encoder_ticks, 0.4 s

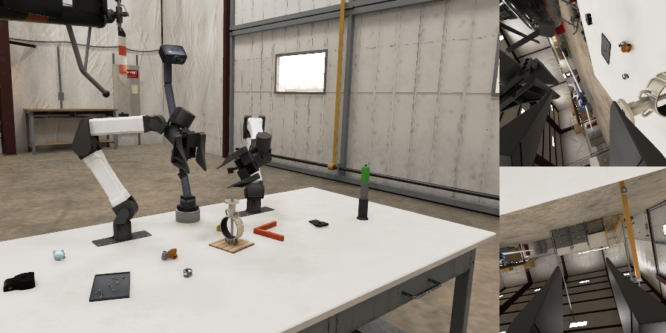R joints 53 -30 116 36 141 27, 319 -150 275, 94 -3 -33, 4 100 3, 58. L joints 32 -22 137 -7 44 48, 255 6 223, 18 -96 -21, 44 27 -86, 75. Camera 1438 -815 511, -77 61 -17, 62 79 2
2656,1705,3364,2458,3648,2359,58,2414,1797,3605,1964,2550,2597,75

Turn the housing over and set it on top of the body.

2485,1715,3303,2620,3611,2400,58,2504,1737,3711,1688,2587,2747,75
